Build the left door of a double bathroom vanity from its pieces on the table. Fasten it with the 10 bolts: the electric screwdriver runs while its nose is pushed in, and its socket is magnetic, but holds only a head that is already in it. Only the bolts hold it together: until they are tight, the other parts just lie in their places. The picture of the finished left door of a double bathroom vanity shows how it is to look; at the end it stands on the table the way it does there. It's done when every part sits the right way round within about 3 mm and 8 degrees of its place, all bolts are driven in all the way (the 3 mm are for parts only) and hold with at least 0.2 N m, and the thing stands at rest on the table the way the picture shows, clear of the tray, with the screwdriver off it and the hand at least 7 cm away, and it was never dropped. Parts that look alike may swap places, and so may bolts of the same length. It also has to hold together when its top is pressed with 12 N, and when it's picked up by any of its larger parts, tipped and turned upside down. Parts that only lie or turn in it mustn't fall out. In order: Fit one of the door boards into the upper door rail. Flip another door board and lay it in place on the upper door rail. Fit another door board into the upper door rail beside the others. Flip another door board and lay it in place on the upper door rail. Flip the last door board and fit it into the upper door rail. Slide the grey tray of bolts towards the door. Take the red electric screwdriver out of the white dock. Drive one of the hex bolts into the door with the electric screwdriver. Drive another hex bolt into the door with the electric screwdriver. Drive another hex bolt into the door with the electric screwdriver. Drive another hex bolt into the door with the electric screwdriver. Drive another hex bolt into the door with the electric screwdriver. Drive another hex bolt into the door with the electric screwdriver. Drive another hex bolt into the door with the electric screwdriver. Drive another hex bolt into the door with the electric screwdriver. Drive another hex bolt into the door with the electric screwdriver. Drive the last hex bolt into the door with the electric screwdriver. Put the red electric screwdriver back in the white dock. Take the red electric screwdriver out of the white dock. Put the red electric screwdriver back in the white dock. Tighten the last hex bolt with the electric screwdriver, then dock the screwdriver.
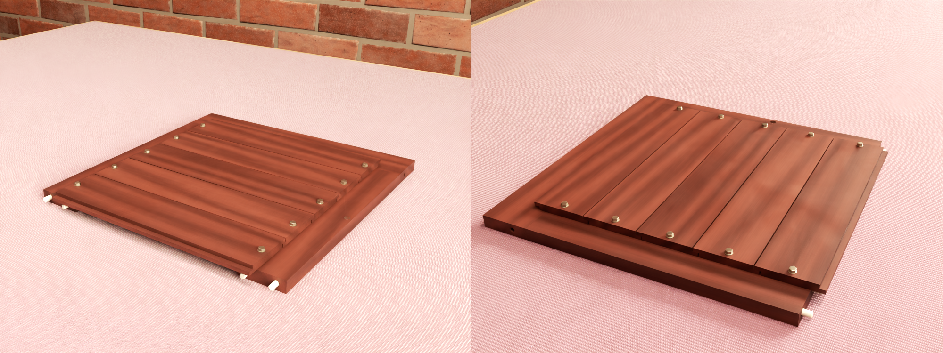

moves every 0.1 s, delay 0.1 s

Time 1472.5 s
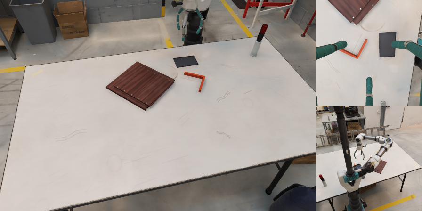C549 R541682544499600500536500593109t500439699i553531699m447531700e457611574

R564499527
R564499527
R564499528e553477477
R564500527
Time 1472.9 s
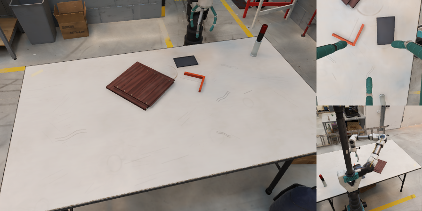C549 R564682552498600500536501593109t500439699i553531699m447531700e477600563

R564500527
R564500527e561482485
R564499528
R564499528
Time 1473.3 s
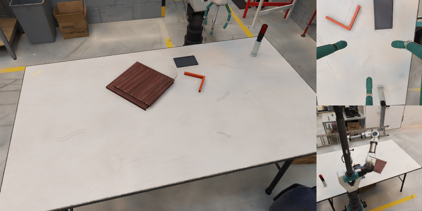C549 R582682559499600500536500593109t500439699i553531699m447531700e492594558

R564499528
R564500528
R564500528
R564499529
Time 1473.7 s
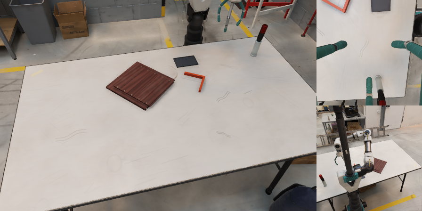C549 R603682567499600500536500593109t500439699i553531699m447531700e514590555

R564499529e565495508
R564500529
R564500528
R564500527
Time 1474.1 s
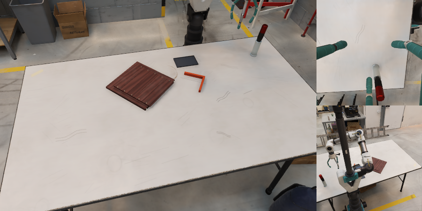C549 R623682575499600500536500593109t500439699i553531699m447531700e536588556

R564499526
R565499527
R565499527
R564500527
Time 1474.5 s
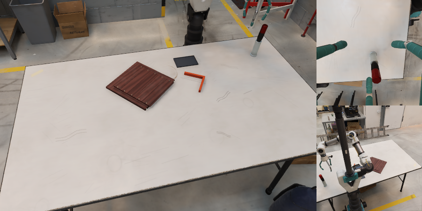C549 R647682584499600500536500593109t500439699i553531699m447531700e562590563

R563500527
R555504524
R543511519499500499500
R527513513
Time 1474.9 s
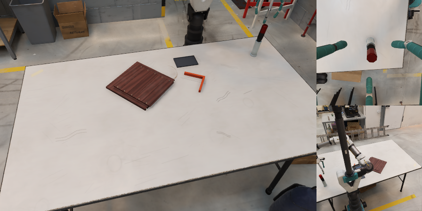C549 R665683591498600500536500593109t500439699i553531699m447531700e579595571

hold
hold
R499500501
hold
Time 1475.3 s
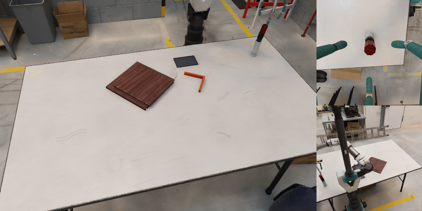C549 R669686592499600500536501593109t500439699i553531699m447531700e583597573

hold
hold
hold
hold
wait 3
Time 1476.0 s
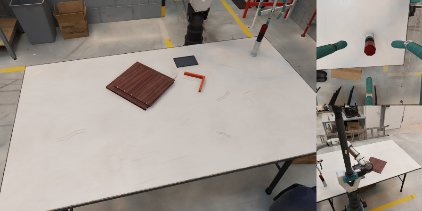C549 R669686592499600500536501593109t500439699i553531699m447531700e582597573

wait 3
R500500501
R500508501
R499518502
R499530502
R500539502
R500544502
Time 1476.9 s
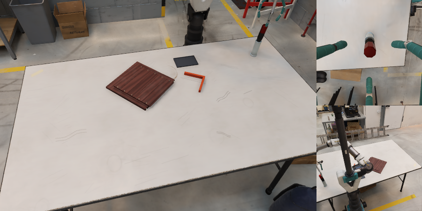C549 R669692592499600500536501593109t500439699i553531699m447531700e584600572

R500547502
R499548501
R498550501500500500500
R499549501
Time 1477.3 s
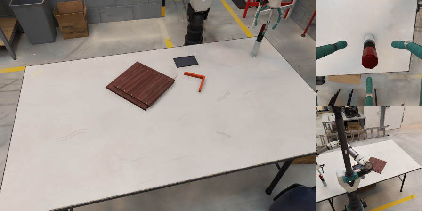C549 R669707593499600500536501593109t500439699i553531699m447531700e587607570

R499548501t500502500i498499500m501499500e509531493
R500542501t500506500i496497500m504498500e506533491
R500535502t500507500i494496500m506497500e504534490
R500529502t500510500i491495500m509495500
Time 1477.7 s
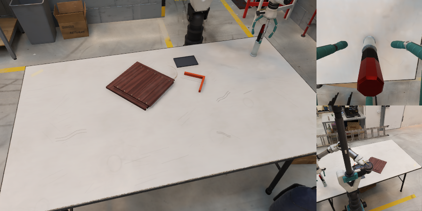C549 R669721592499600500536500593105t500442699i551530699m448530699e589614569

R500524501t500504500i496498500m504497500e502528493
R500516501t500517499i480488498m520488498
R499509501t500532494i461477491m539478491
Rt500543489i450471483m550471483
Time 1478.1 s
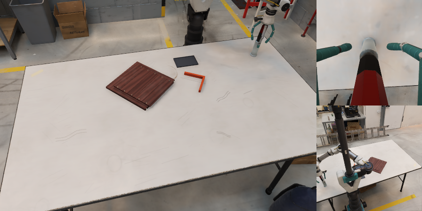C549 R669730593499600500536500593080t500453699i540523699m460523699e590623566

Rt500487502i516509503m485509503
Rt500477505i524513504m473516506
Rt500474504i527514503m469518505
Rt500493500i509505500m490506500
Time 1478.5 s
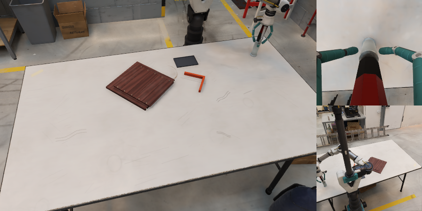C549 R669730593499600500536501593066t500458699i534520699m467519699e590624566

Rt500507496i493496494m508496489
Rt500512492i490494495m510494493
Rt500512482i490494485m509494484
Rt500512472i490494473m509494475
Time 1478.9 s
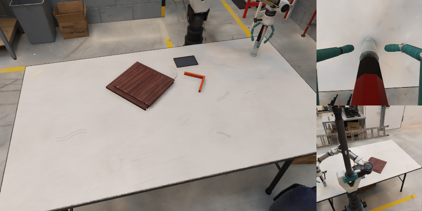C549 R669730593499600500536501593070t500458695i537521695m465520692e590624566

Rt500511478i490495476m510494478
Rt500511489i491495487m509495489
Rt500510498i492495497m508496498
Rt500512499i491495499m511494499
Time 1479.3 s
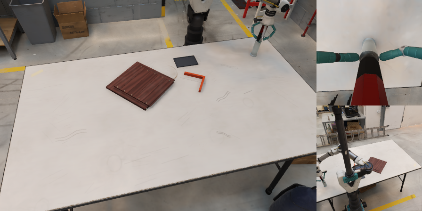C549 R669730593499600500536501593040t500474668i523514668m477513668e590624566

Rt500499500i489494500m510494500
Rt500502498i497498498m500500499
Rt500505496i495496495m501500497
Rt500509495i494496494m503500496
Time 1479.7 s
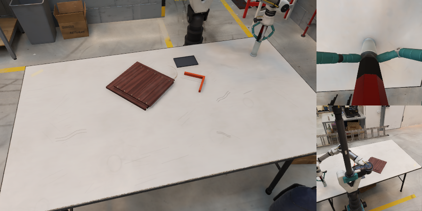C549 R668730593499600500536500593027t500477668i518510670m485507668e590624566

Rm504498497
Rt500506497m503498498
hold
Ri494495496
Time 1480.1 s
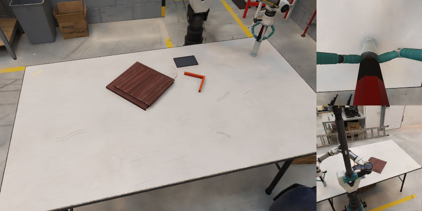C549 R668731593499600500536500593026t500479667i518511667m486508666e590624566

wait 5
Rm502498499
Rt500503499i497497498m501499499
Rt500499500i500500501m500501500
Ri501500500m499501500
Rt500499500i501501500m498501500
Rt500498500i502501499m498501500
Rt500497499i502502499m497502500
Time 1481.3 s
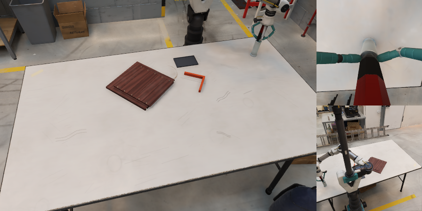C549 R669730593499600500536500593030t500477667i520511668m484509666e590624566

Rt500490506i507504503m490506504
Rt500492507i507504505m490506506
Rt500496504
Rm497501503
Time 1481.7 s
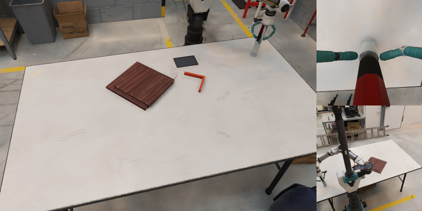C549 R669730593499600500536501593048t500467673i526515671m475515670e590624566

hold
hold
R499499501500500501500e500507498
R497499500499500503500e501514497
R497499500499500504500
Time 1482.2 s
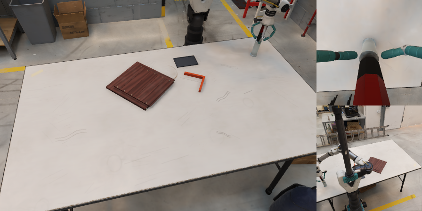C549 R668730593498600500536501593051t500468673i528516672m472516673e590625566

R497500500e501513497
hold
hold
hold
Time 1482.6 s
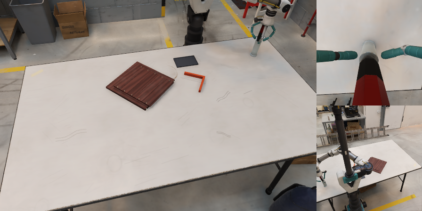C549 R668731593495600499536502593051t500468673i528516672m472516673e590628565

hold
R499499501
Rt500503495i497498495m503499495
Rt500509495i492495495m507496495
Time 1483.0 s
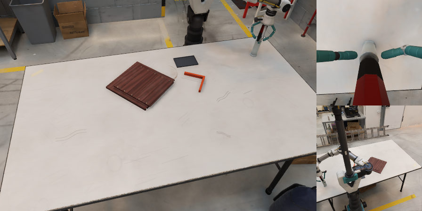C549 R667730592495600499536503593051t500468672i528516672m472516673e590628565

Rt500511496i490494496m510495496
Rt500510499i491495499m508495499
Rt500511500i490494500m510494500
Rt500501499i499499499m501499499
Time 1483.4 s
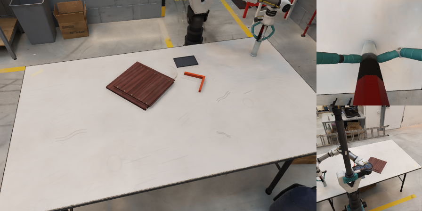C549 R667730592495600499536503593028t500480668i518511668m483510668e590628565

Rt500502497i496497497m503498497
Rt500505495i493495494m505497495
Rm506497496
hold
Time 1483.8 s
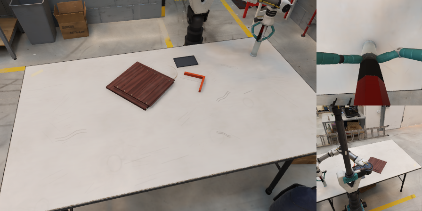C549 R667731592495600499536503593027t500480667i518510667m484509667e590628565

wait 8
R500496501
R500491501
R500486501
R500482501
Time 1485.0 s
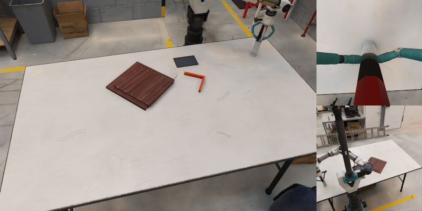C549 R668730592495600499536503593026t500480667i518510667m484510667e590627565

R500478501
R500475501500500499500m505497498
R499470501i493495496
R498462501
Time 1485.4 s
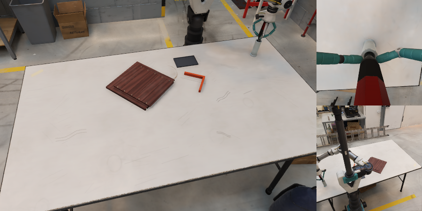C549 R668724592496600499536503593026t500480667i518510667m484510667e589625565

R498456501501500498500
R498453501
R498453501501500498500
R498455501500500498500
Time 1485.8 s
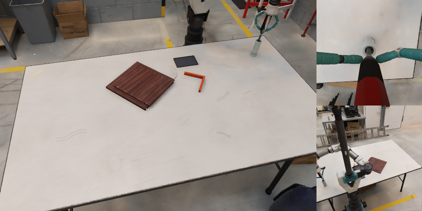C549 R668712592497600499536501593027t500480667i518510667m484510667e586618565

R498463501
R498475502500500499500
hold
hold
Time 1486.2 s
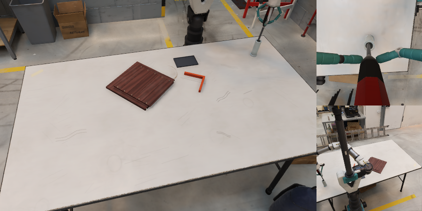C549 R667700593499600499536501593026t500480667i518510667m484510667e583612565

hold
Ri494494496
hold
hold
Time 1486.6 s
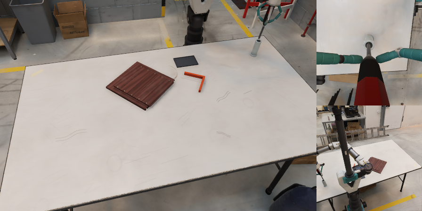C549 R667699593499600500536500593026t500480667i518510667m484509667e583612565

Ri493495496
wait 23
Rm505497497
hold
hold
hold
hold
hold
hold
Ri493495495
hold
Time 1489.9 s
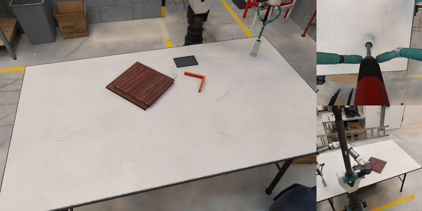C549 R667699593499600500536500593026t500480667i518510667m484509667e583612565

hold
hold
Ri493495496
hold
hold
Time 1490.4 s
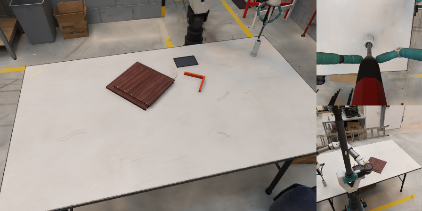C549 R667699593499600500536500593026t500480667i518510666m484509667e583612565

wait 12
Ri493495497
hold
hold
Ri493495496
hold
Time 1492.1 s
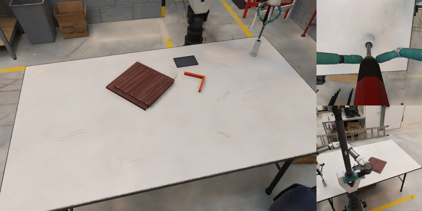C549 R667699593499600500536500593026t500480667i518510667m484509667e583612565

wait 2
R493499505
R483500510
R473501516
R468501519
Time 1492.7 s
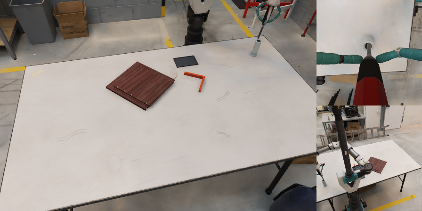C549 R666700594499600500536500593026t500480667i518510667m484509667e582611564

R465501521
R464502521
R464501521
R464501520
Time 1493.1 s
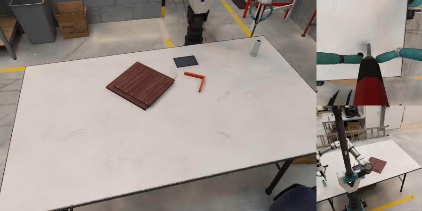C549 R655701600500600500536500593026t500480667i518510667m484509667e576608562

R464501520
R464501521
R464501521
R464501522
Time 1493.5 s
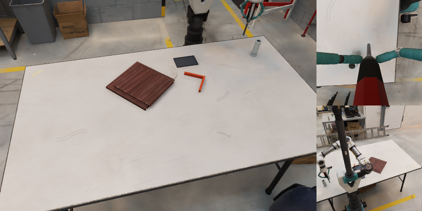C549 R644702606500600499536501593026t500480667i518510667m484509667e571605560

R465502521
R466505521
R472511517m504497497
R481519512
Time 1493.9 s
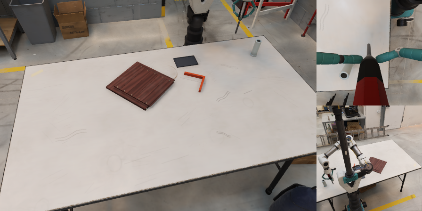C549 R633703613500600500536500593026t500480667i518510667m484509667e567602559

R490525507
R496528504
R499529502
R500529502
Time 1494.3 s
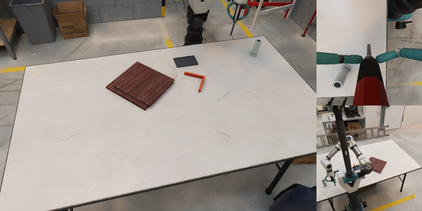C549 R628711616500600500536500593026t500480667i518510667m484509667e569605559

R501529501
R501530501
R501530501
R501529501
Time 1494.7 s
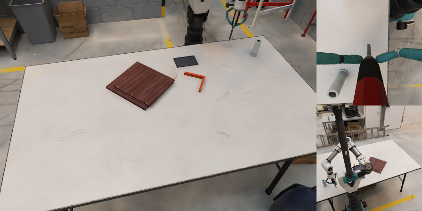C549 R628720616499600500536500593026t500480667i518510667m484509667e572608559

R500526501
R500521501
R500514501
hold
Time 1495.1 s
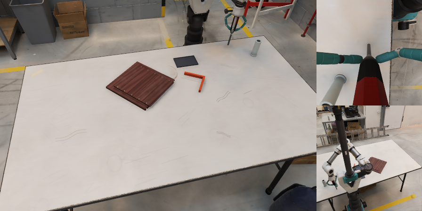C549 R628729616499600500536501593026t500480667i518510667m484509667e575613559

hold
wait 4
R500499501
R500500501
R500501501
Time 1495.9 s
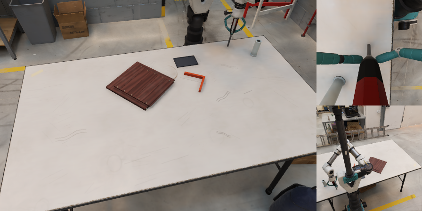C549 R628731616499600500536500593026t500480667i518510667m484509667e576614559

R500502501
R500502501
R500502501
R500502501i493495496
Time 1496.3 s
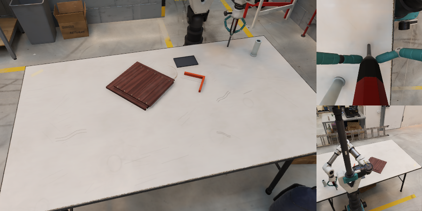C549 R628732616499600500536500593026t500480667i518510666m484509667e576615559

R500498501m504498498
hold
hold
hold
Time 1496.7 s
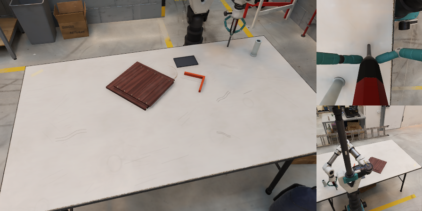C549 R628732616499600500536500593026t500480666i517510666m484509667e576615559

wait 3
Rt500504498i495496497m503499498
Rt500503499i496496498m502499499
R500499501t500502499i497497498m502500499
R499500500
R499501500t500502499i498497498m501500499
R499502500i498497499
R499503500i498498499
R499503500m501500500
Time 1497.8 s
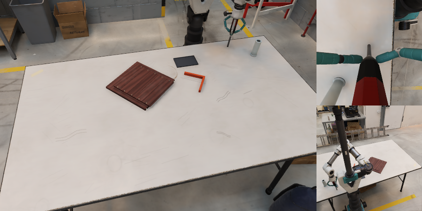C549 R628733616499600500536500593027t500480667i518510666m483510666e576615558

R498504499t500501500
hold
R498503500t500502500i497498499m501499500
R499503500i498499500
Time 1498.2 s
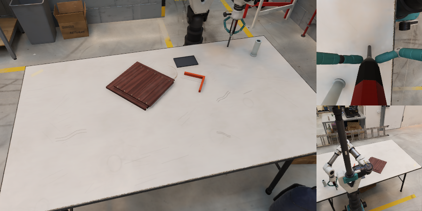C549 R627734615499600500536500593026t500480667i517509666m483510666e576615558

R499503500i498499500m501498500
R500503500m502498500
R500503501t500501500i498499500
R500502501t500502500m502499500
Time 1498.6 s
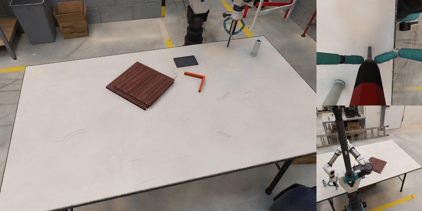C549 R627735615499600500536500593023t500482667i516508666m484509667e576616558

Ri498500500
Rm502499500
Rt500502499i498500500m503499499
Ri498499500
hold
Rt500502499i497499499m503498498
Rt500506497i493496497m508495496
Rt500511494i487493493m514492492
Rt500513492i485492491m516491490
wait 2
Rt500512493
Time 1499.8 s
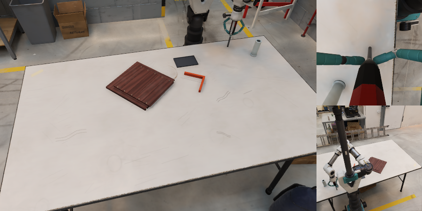C549 R626735615500600500536501593018t500485666i514507666m486508666e576616558

hold
Ri485493491
hold
hold
hold
hold
hold
Ri485494491
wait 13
Ri484494491
hold
hold
hold
hold
Rt500511494
hold
Rm516491490
hold
hold
hold
hold
hold
hold
hold
Ri484495491
hold
hold
Ri484494491
R500496501
R498485500
